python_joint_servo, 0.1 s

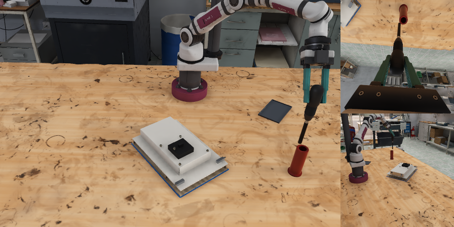R joints -43 43 50 -48 75 30, 507 345 310, 57 -1 -82, 2 100 0, 36. Camera 1276 -46 815, -80 -3 -60, -4 100 0
arm.servo_j([-0.758, 0.742, 0.868, -0.831, 1.316, 0.530])
arm.gripper.move(0.036)

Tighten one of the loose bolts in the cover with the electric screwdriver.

arm.servo_j([-0.692, 0.643, 1.036, -0.817, 1.236, 0.584])
arm.gripper.move(0.026)
